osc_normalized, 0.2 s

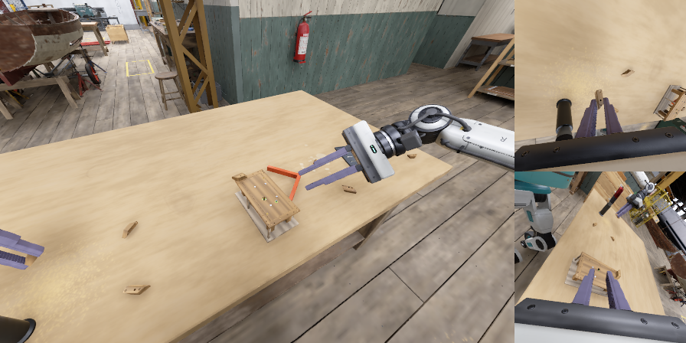R 468 -137 926, -2 84 -55, 73 39 57, 28. L 321 452 874, 0 -46 -89, 74 -59 31, 16. Base. Camera 153 -3 1250, 73 -2 -68, -3 -100 0

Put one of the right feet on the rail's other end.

[0.067, 0.044, 0.008, 0.173, 0.121, -0.063, 0.57, 0.123, -0.248, 0.054, -0.102, 0.045, 0.085, 0.84, 0.000, 0.000, 0.000]
